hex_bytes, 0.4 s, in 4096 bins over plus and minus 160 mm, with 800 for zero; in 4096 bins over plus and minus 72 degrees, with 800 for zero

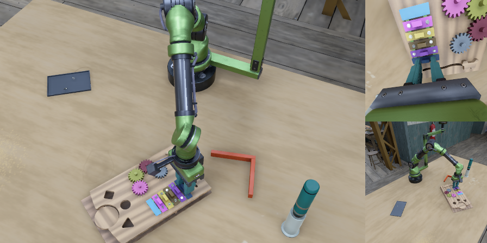R 8 945 544, 0 100 -1, -56 1 83, 25. Camera 993, 0 78 63, 100 0 0

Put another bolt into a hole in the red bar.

82B8A870880F7E9889DFD
